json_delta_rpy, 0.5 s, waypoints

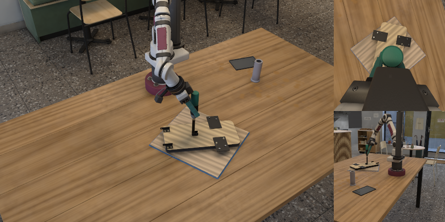R 386 -98 160, 17 47 -87, 94 -35 0, 30. Camera 1183 -754 1045, -63 42 -65, 55 83 0

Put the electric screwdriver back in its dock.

{"arm": {"position": {"x": 18.0, "y": 49.5, "z": 33.7}, "rotation": {"roll": -1.4, "pitch": 0.6, "yaw": 2.3}, "grip": 0.00}}
